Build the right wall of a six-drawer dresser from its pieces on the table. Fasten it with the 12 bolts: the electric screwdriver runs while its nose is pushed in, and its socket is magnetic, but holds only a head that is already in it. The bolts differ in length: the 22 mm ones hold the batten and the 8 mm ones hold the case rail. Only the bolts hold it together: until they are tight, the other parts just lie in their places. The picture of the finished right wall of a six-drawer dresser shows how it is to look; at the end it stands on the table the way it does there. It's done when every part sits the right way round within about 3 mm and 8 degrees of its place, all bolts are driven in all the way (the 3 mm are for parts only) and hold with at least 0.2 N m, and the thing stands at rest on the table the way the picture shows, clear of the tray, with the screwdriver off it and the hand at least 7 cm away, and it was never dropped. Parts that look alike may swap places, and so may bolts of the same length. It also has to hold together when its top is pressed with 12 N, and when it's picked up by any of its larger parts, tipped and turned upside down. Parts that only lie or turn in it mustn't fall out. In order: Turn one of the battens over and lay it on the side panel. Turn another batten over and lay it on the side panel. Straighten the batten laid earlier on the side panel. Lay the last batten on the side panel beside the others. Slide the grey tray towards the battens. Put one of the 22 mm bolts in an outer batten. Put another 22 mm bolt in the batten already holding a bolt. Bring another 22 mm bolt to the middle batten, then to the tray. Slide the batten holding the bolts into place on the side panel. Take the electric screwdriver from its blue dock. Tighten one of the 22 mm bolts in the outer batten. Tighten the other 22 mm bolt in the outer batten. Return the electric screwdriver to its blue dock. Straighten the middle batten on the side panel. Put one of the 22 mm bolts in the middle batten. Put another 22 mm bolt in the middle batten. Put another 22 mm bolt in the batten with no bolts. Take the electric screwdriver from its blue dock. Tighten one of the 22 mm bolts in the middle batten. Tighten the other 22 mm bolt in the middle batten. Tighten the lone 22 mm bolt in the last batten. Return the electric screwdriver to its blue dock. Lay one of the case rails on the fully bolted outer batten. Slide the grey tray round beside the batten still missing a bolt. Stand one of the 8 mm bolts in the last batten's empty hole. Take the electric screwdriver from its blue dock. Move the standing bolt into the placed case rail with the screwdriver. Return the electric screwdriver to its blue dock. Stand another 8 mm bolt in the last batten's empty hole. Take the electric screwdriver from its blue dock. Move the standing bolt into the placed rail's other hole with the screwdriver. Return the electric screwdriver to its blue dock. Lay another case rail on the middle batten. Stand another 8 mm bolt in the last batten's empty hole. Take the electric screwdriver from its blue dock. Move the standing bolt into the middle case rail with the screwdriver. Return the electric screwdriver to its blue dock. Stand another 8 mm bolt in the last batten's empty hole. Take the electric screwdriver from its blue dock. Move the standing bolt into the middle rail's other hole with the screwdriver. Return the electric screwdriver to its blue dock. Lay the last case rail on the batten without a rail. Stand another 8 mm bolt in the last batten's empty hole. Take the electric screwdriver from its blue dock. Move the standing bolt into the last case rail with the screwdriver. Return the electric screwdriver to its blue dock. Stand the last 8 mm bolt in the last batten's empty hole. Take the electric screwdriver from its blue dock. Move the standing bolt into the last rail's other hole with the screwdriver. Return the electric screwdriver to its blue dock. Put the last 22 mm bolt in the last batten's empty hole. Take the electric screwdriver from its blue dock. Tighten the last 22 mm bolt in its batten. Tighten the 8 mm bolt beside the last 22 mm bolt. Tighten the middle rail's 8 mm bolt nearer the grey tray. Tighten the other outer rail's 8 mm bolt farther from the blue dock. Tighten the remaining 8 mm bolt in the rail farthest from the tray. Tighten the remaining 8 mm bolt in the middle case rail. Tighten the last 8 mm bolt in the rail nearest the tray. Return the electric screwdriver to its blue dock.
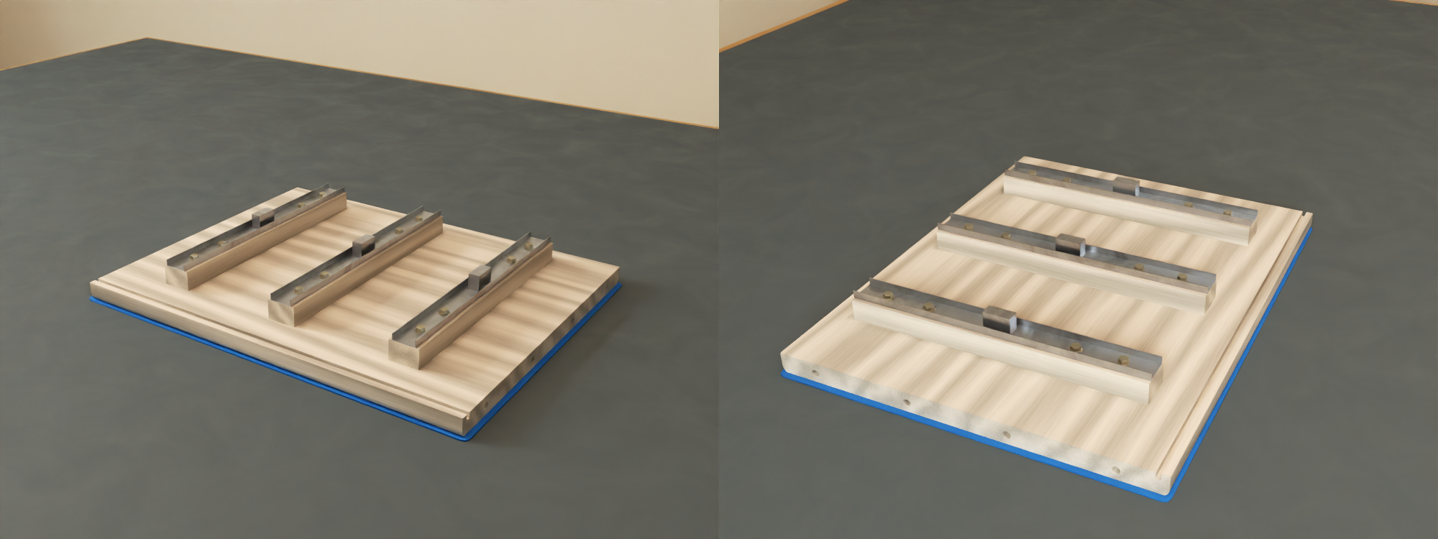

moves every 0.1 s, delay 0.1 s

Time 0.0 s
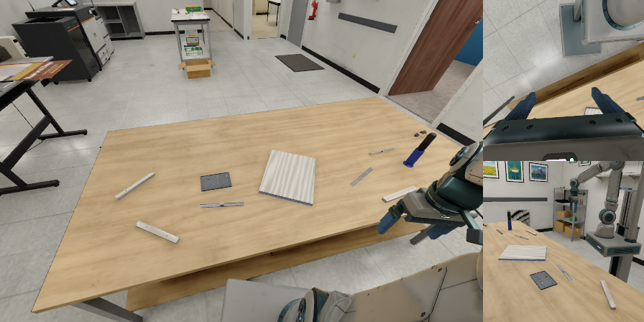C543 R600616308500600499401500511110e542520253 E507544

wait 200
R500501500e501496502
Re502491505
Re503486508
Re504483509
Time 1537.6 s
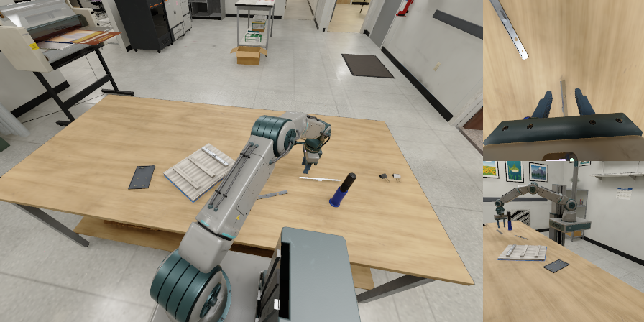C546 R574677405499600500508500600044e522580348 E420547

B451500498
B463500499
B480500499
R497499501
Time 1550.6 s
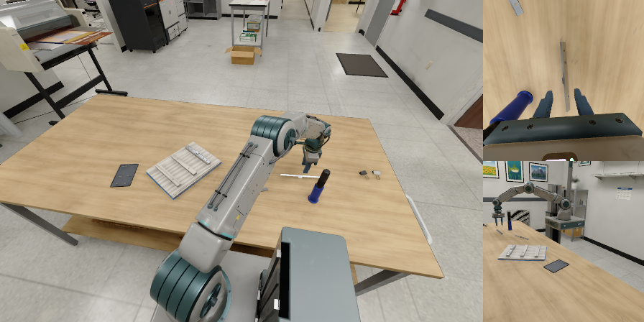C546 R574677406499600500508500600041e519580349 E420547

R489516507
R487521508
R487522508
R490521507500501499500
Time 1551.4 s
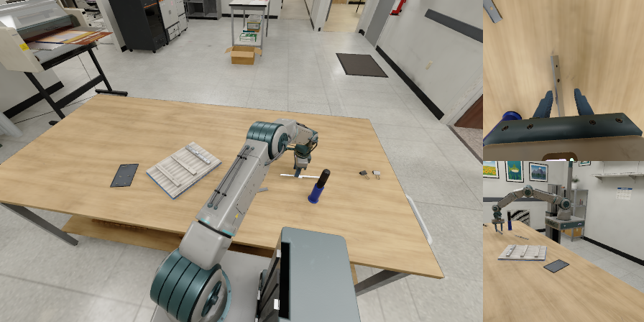C546 R567691410499600499509501600041e517589353 E420547

R500501505
R500499506
R501498507
R501498508
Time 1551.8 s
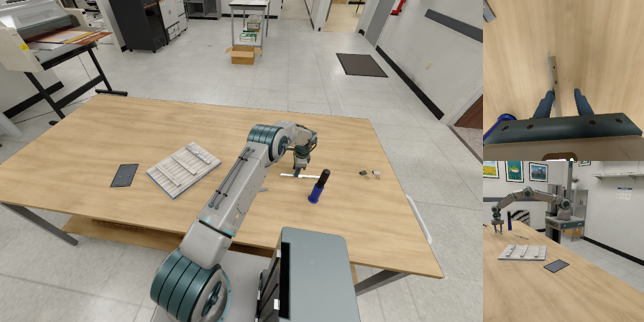C546 R567692412499600499509501600041e517591354 E420547

R501499508
R501499508
R501499507
R503497504
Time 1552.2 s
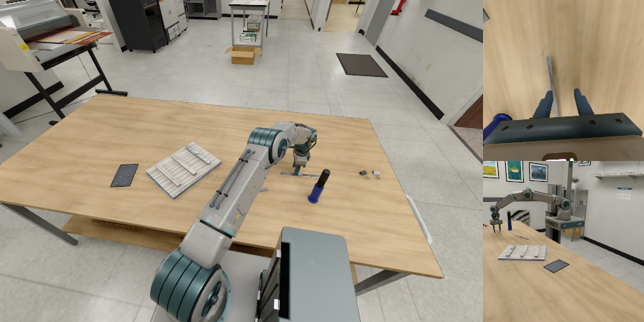C546 R568691415499600499509501600041e517594355 E420547

R505497499
R508495495
R508494492
R508493490
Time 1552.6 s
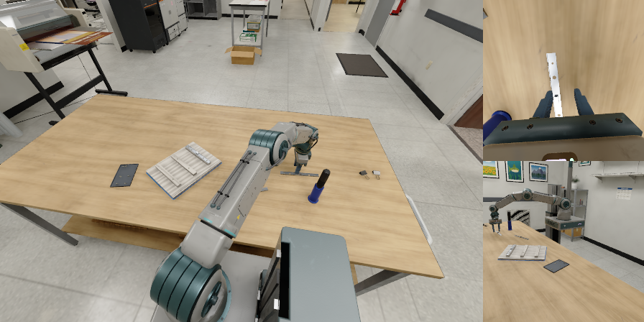C546 R570690415499600499509501600041e518594354 E420547

R508494491
R506496492
R504498494
R502498497
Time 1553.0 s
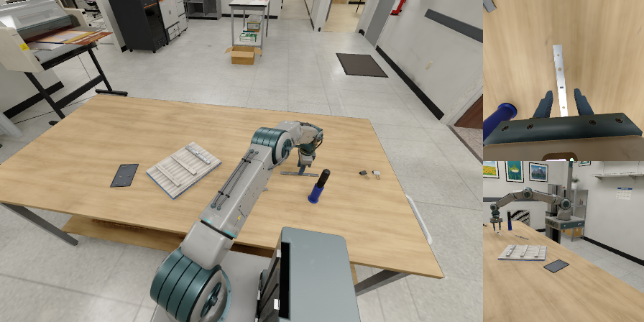C546 R573688412499600500509500600041e519592352 E420547

hold
hold
hold
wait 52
R500500499500500500486
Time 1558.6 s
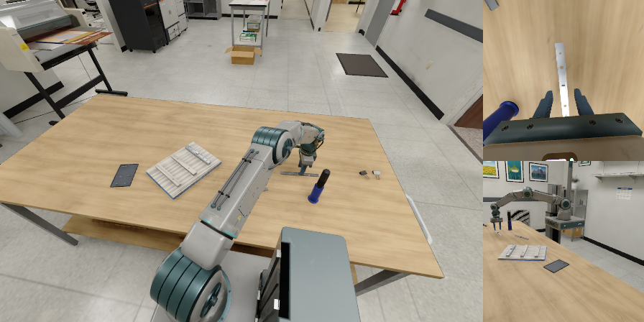C546 R573687411499600500509501600041e520592352 E420547

R500501499
R500503500
R500506500
R500509500
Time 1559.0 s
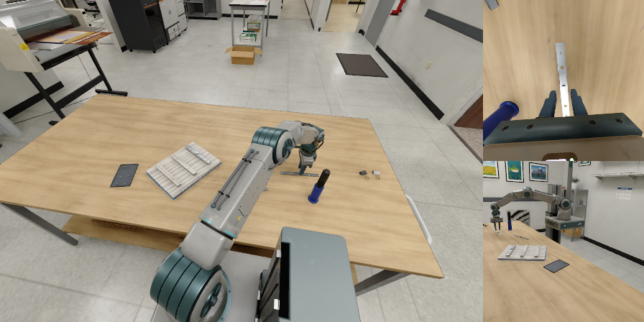C546 R573688411499600500509501600027e520592353 E420547

R500510500
R500511500
R501508500500501499500
R501506500
